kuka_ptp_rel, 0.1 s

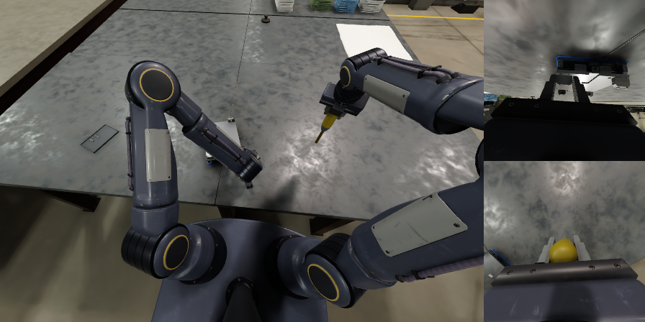R joints -32 16 -27 98 -32 51 44, 515 -252 257, 38 -17 -91, -42 -91 0, 34. L joints -10 54 28 125 -113 72 -40, 447 63 59, 67 21 -71, -29 96 1, 31. Torso joints 453. Base. Camera 40 6 690, 51 6 -86, 11 -99 0

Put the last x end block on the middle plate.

R: GRIP(0.4)
L: PTP_REL {A1 0.01, A2 0.20, A3 -0.13, A4 0.00, A5 -0.21, A6 0.02, A7 0.18}
L: GRIP(20.5)
